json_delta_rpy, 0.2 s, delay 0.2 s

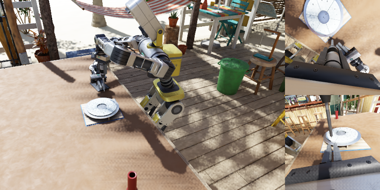R 385 -62 75, -15 97 -22, 98 17 10, 7. L 377 -12 224, 0 0 -100, 62 -79 0, 33. Base. Camera 498 1232 873, -25 -79 -55, -96 28 4

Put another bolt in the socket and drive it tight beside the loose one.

{"right": {"position": {"x": 8.2, "y": -26.0, "z": -5.5}, "rotation": {"roll": -9.6, "pitch": -12.2, "yaw": 7.2}, "grip": 0.08}, "left": {"position": {"x": 1.1, "y": 32.6, "z": -2.5}, "grip": 0.21}}
